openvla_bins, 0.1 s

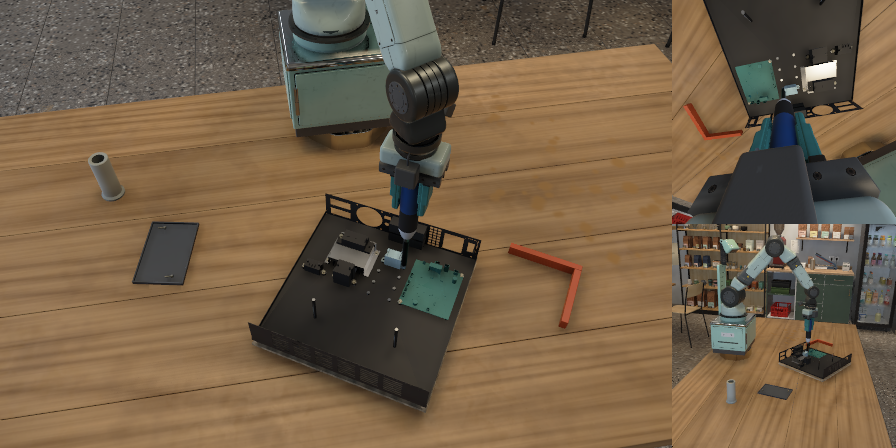R 119 -36 934, 3 64 77, -92 -29 28, 32. Camera 892, -2 -64 -76

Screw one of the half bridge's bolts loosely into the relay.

129 128 128 128 128 128 2
